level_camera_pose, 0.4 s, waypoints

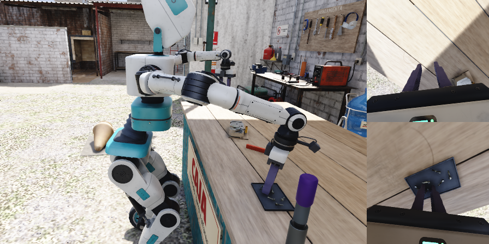R 300 461 707, -14 99 8, -51 0 -86, 17. L 287 313 1594, 5 100 2, 82 -3 -57, 39. Base. Camera 479, 1 31 95, 100 -3 0
R575615427486599508449500414017 L572578649505600502582497443039 B500500500

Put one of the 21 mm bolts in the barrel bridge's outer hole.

R575615427487599508449500414000
